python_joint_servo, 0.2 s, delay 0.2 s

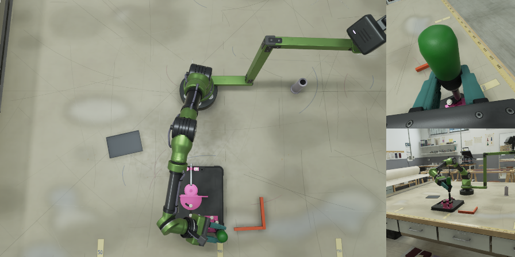R joints 13 48 3 61 32 90 49, 589 70 208, 22 82 -53, 97 -26 0, 36. Camera 417 -34 1364, -18 1 -98, 0 100 1
arm.servo_j([0.224, 0.843, 0.048, 1.068, 0.552, 1.578, 0.851])
arm.gripper.move(0.036)

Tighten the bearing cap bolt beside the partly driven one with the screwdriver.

arm.servo_j([0.222, 0.849, 0.050, 1.077, 0.558, 1.566, 0.846])
arm.gripper.move(0.020)
